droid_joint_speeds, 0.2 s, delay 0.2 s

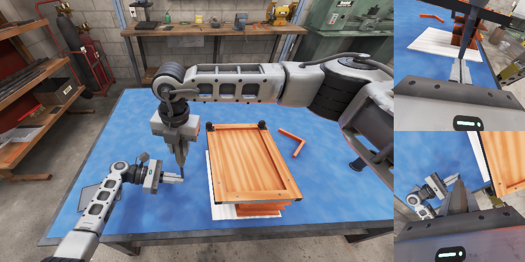R joints 89 6 -93 90 -92 87 -84, 398 50 1010, 0 0 -100, -21 -98 0, 29. L joints 10 9 -5 71 86 -87 81, 401 61 835, 0 -97 -24, -100 0 0, 2. Torso joints 488. Base. Head 0 45. Camera 122 0 1364, 71 0 -71, 0 -100 0

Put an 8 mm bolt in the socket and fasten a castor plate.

[-0.03, -0.01, -0.02, -0.01, -0.03, -0.03, 0.00, 1.00, 0.00, 0.00, 0.00, 0.00, 0.00, 0.00, 0.00, 0.97, 0.000, 0.000, 0.000, 0.00, 0.00, 0.00]
